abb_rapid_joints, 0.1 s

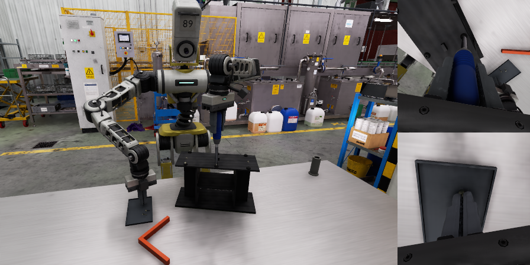R joints 66 43 -96 83 74 -66 26, 460 -244 22, 0 0 -100, -32 95 0, 2. L joints 105 6 -97 54 106 -95 78, 540 33 339, -2 0 -100, 50 -86 -1, 29. Torso joints 453. Base. Camera 1197 -186 570, -92 21 -34, 22 97 1
T_ROB_R: MoveAbsJ [66.3,43.2,-96.5,83.3,74.3,-65.9,26.0], vmax, fine, tool0;
T_ROB_R: g_MoveTo 1.8;
T_ROB_L: MoveAbsJ [105.0,5.8,-97.4,54.3,106.0,-94.6,78.3], vmax, fine, tool0;
T_ROB_L: g_MoveTo 29.2;
Set_torso [453.4];
Set_base [0.0,0.0,0.0];

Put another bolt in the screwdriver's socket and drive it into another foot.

T_ROB_R: MoveAbsJ [67.8,44.5,-94.7,85.6,76.2,-68.2,29.3], vmax, fine, tool0;
T_ROB_R: g_MoveTo 0.0;
T_ROB_L: MoveAbsJ [104.4,6.1,-97.4,54.5,105.9,-94.2,78.2], vmax, fine, tool0;
T_ROB_L: g_MoveTo 0.4;
